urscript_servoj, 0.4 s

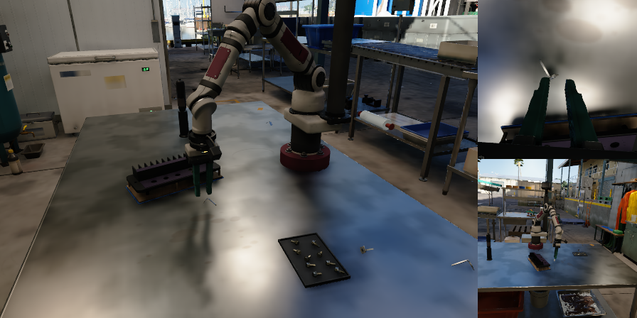R joints -27 44 97 -21 46 106, 391 171 43, 3 -9 -100, 100 9 2, 21. Camera 518 965 480, -25 -88 -40, -96 29 -2
servoj([-0.4674, 0.7714, 1.6931, -0.3615, 0.8085, 1.8541])
rq_move(189)

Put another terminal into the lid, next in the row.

servoj([-0.3662, 0.7682, 1.6941, -0.1130, 0.8128, 1.3160])
